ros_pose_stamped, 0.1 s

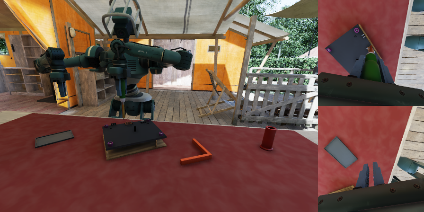R 351 -260 183, 0 1 -100, -94 -34 -1, 12. L 388 86 216, 0 1 -100, -97 26 0, 34. Base. Camera 1069 346 370, -95 -11 -30, -12 99 2
right_pose: {position: {x: 0.3514, y: -0.2603, z: 0.1829}, orientation: {x: -0.820, y: 0.573, z: 0.003, w: 0.005}}
right_gripper: {position: 0.0117}
left_pose: {position: {x: 0.3878, y: 0.0861, z: 0.2161}, orientation: {x: -0.609, y: 0.793, z: 0.005, w: 0.005}}
left_gripper: {position: 0.0340}
base: {forward: 0.0000, left: 0.0000, turn_left: 0.000}

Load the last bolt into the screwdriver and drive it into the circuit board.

right_pose: {position: {x: 0.3513, y: -0.2603, z: 0.1830}, orientation: {x: -0.820, y: 0.573, z: 0.003, w: 0.006}}
left_pose: {position: {x: 0.3879, y: 0.0864, z: 0.2165}, orientation: {x: -0.611, y: 0.792, z: 0.004, w: 0.005}}
left_gripper: {position: 0.0000}
base: {forward: 0.0000, left: 0.0001, turn_left: 0.000}
